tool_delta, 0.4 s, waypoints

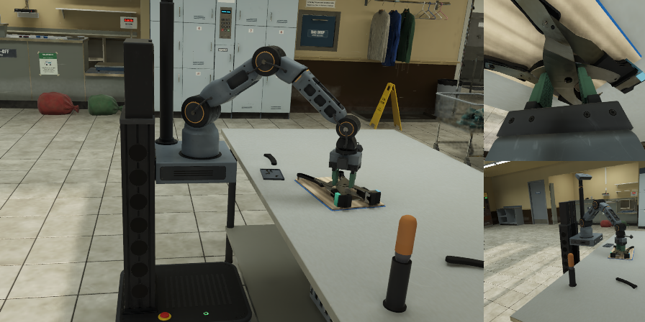R 365 514 1509, 3 100 0, 90 -2 -44, 44. Base. Camera 567, 1 29 96, 100 -5 0

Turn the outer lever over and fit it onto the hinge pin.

R500500500500500500510 B500500500
